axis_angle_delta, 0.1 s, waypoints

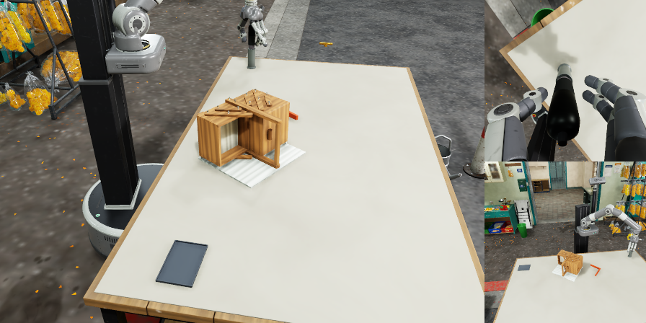R 550 434 151, 0 -1 -100, 72 -69 0, 65, tips 0 -45 176, 30 43 178, 0 43 178, -30 125 157. Base. Camera 486 -1762 855, 1 84 -55, 100 -1 0

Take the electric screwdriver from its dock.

position: 0.1 0.0 -0.8; rotation: 0.86 -0.36 0.36 0.3; gripper: 6.5; thumb: 0.0 0.0 0.0; index: 0.0 0.0 0.0; middle: 0.0 0.0 0.0; ring: 0.0 -0.1 0.0
base: 0.0 0.0 0.1
